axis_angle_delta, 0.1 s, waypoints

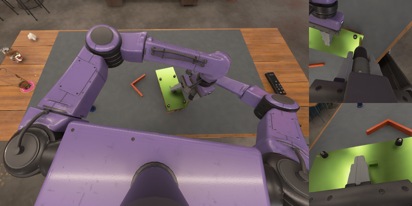R 462 -57 88, -33 81 -48, 92 38 0, 0. L 370 -148 233, 0 1 -100, -86 -50 0, 33. Base. Camera 105 8 731, 36 5 -93, 14 -99 0

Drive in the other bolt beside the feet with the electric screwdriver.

right position: 0.0 0.0 -0.3; rotation: -0.97 -0.25 0.04 0.5; gripper: 0.0
left position: 0.1 0.0 0.0; rotation: -0.18 -0.38 0.91 0.9; gripper: 2.3
base: 0.0 0.0 0.0
